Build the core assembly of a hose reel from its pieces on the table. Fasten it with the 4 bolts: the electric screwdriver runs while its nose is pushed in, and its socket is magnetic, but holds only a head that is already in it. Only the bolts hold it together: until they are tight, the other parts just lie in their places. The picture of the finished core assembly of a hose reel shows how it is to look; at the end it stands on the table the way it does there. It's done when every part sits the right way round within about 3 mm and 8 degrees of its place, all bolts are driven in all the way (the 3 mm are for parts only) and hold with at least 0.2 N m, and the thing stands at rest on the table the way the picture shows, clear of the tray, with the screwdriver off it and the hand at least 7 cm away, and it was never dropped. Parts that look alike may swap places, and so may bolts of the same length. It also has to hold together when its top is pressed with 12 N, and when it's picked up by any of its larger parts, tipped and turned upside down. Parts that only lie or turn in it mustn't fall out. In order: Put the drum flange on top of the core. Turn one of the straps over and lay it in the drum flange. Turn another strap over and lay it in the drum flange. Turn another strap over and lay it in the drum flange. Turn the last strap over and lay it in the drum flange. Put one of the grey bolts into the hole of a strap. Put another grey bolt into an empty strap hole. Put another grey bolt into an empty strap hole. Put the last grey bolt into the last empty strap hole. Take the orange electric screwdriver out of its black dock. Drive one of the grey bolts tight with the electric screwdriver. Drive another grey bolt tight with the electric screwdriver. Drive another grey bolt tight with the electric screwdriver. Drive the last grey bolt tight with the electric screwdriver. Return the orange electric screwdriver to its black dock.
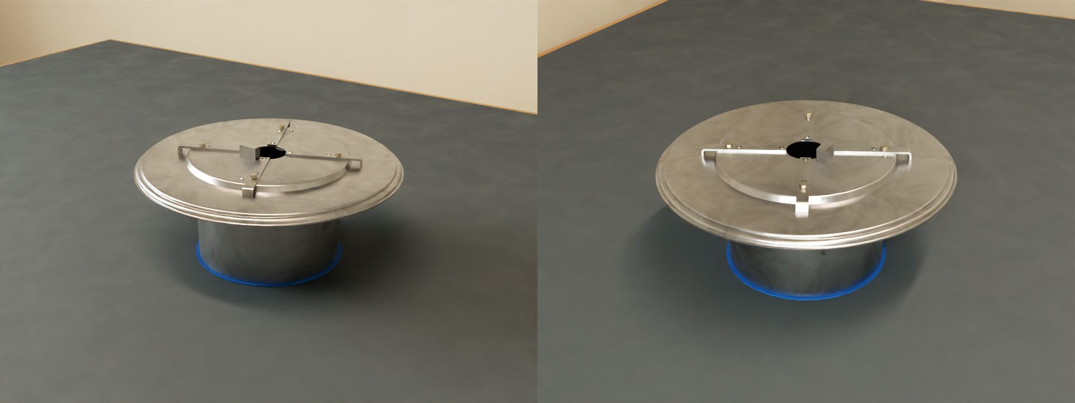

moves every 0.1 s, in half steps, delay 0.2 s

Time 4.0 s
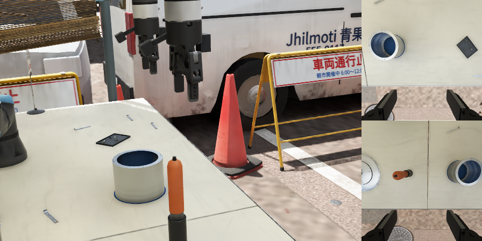C517 R501555479500600500468500595085 L474560580501600500468500595086

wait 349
R498502503500498500460
R492510512500492500460
R482520524500484500460
R470530540500476500473
R458538554500466500500
R450548568500458500500
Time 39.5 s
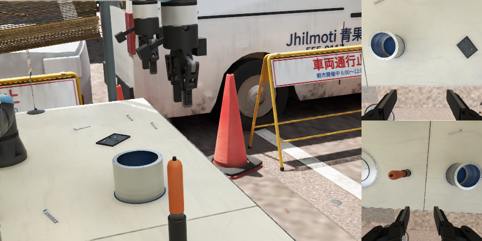C517 R498558483500600500460500592036 L474560580501600500468500595086

R445552572500456500500
R446554570502456501500
R450554568503458499500
R448558571503456499500
R446558574502454501500
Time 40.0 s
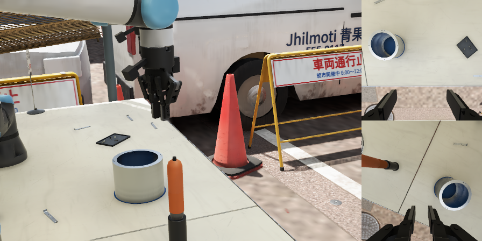C517 R484572501499600499428500569024 L474560580501600500468500595086

R449556569502456501500
R448556567503458499500
R450556568503456499500
R453554567502458501500
R460548560502466501500
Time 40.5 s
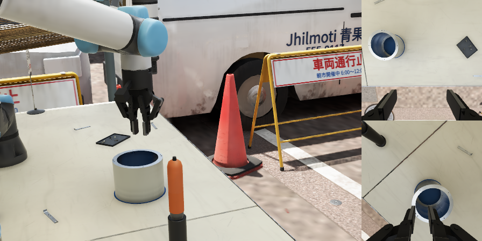C517 R470587520500600499406500533024 L474560580501600500468500595086

R469538544503476499500
R482528524503486499500
R491518511502492501500
hold
hold
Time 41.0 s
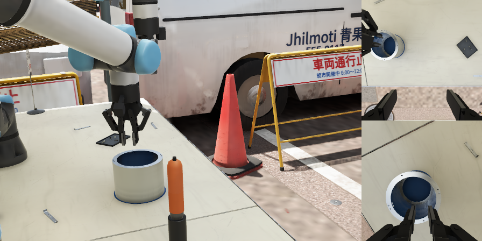C517 R461598532500600499400500509024 L474560580501600500468500595086

hold
hold
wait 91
R503500499
R514496497
R533494490
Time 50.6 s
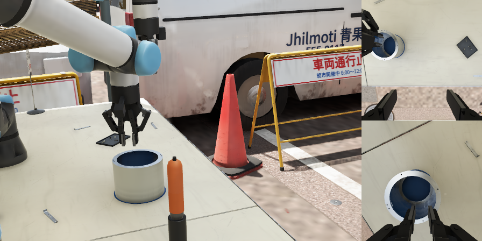C517 R461598533500600500400500508024 L474560580501600500468500595086

R563490476
R590486460500498500500
R604484448
R605486443498498499500
R600488436498496499500
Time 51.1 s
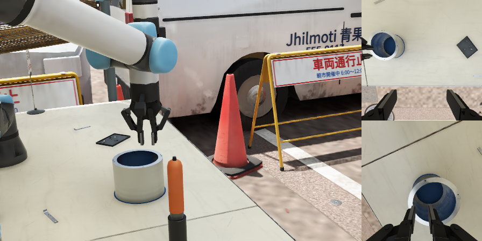C517 R477596526499600500400499508024 L474560580501600500468500595086

R594490427
R583494422500498500500
R573500419498498499500
R564506418498498499500
R563510417498498499500
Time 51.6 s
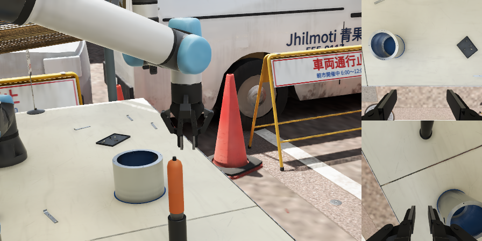C517 R503593507499600500400499505024 L474560580501600500468500595086

R558508413499498497500
R555506407499496497500
R553504406
R553504406498498499500
R546506406
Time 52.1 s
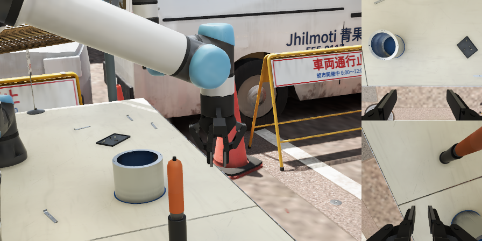C517 R520595482500600500400500502024 L474560580501600500468500595086

R540510404500498500500
R526516403500496500500
R515522398
R512522396498498499500
R510522395497498501500
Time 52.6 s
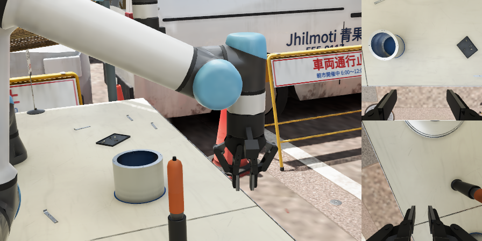C517 R530598456499600501400499500024 L474560580501600500468500595086

R506524397497498501500
R503524398498498499500
R497524401498498499500
R491522402498496499500
R486522403
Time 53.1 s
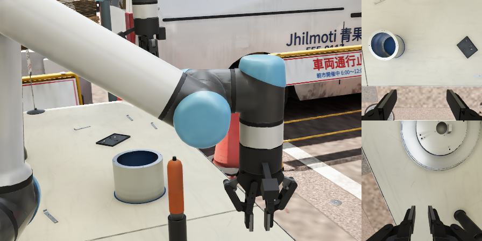C517 R533605427500600501400500498024 L474560580501600500468500595086

R479524403497498501500
R465528406497498501500
R455530410
R449532413498498499500
R445534420
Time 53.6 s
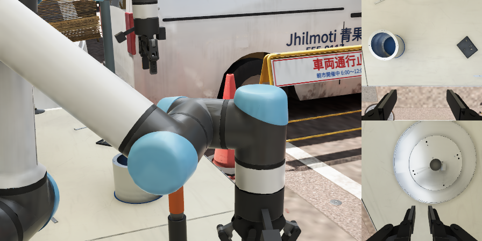C517 R526612401500600500400500495024 L474560580501600500468500595086

R451536436499498502500
R462536452499498502500
R475528472
R488518490
R495510497
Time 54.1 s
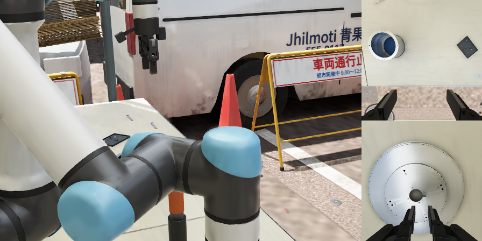C517 R514621382500600501400500494024 L474560580501600500468500595086

hold
hold
hold
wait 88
R500504500
R500508500
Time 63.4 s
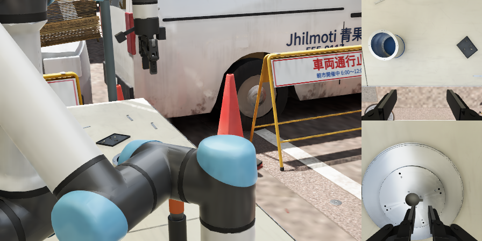C517 R513623382500600500400500494024 L474560580501600500468500595086

R500514500
R501518498
R501522498
R500520500
R502514501
